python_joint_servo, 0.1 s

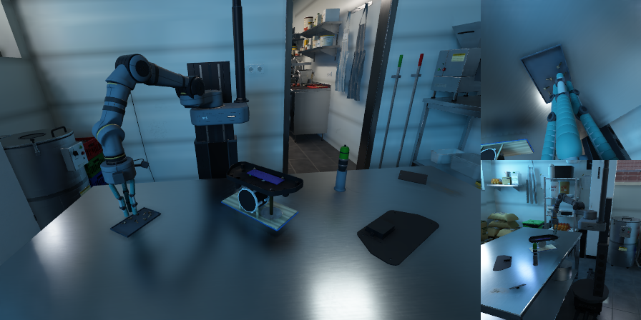R joints 26 5 65 87 -8 33 -33, 555 -288 41, 0 1 -100, -13 -99 -1, 17. Torso joints 817. Base. Camera 1294 107 512, -93 3 -37, 5 100 -5
arm.servo_j([0.460, 0.096, 1.134, 1.510, -0.141, 0.580, -0.580])
arm.gripper.move(0.017)
torso.move(0.817)
base.move(0.000, 0.000, 0.000)

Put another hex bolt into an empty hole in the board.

arm.servo_j([0.460, 0.095, 1.148, 1.506, -0.138, 0.568, -0.582])
arm.gripper.move(0.015)
